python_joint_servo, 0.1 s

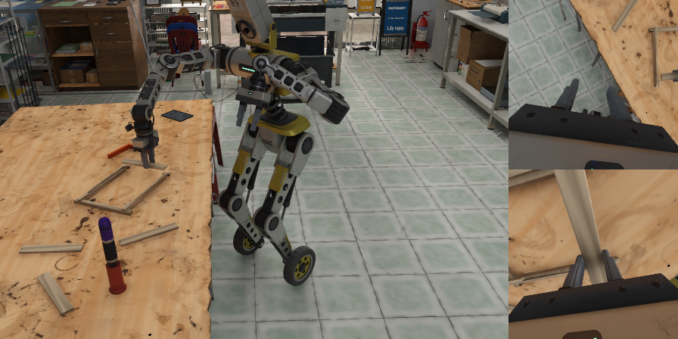R joints 96 6 -126 49 -60 68 -78, 578 -97 831, -1 1 -100, -92 -39 0, 33. L joints 71 64 -41 124 78 -108 55, 418 289 1048, 42 3 -91, 9 -100 1, 52. Torso joints 366. Base. Camera 1448 1348 1664, -63 -62 -47, -70 72 -2
right.servo_j([1.672, 0.113, -2.204, 0.860, -1.049, 1.191, -1.367])
right.gripper.move(0.033)
left.servo_j([1.234, 1.119, -0.714, 2.165, 1.362, -1.880, 0.960])
left.gripper.move(0.052)
torso.move(0.366)
base.move(0.000, 0.000, 0.000)

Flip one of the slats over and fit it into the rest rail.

right.servo_j([1.654, 0.110, -2.211, 0.848, -1.060, 1.178, -1.366])
right.gripper.move(0.000)
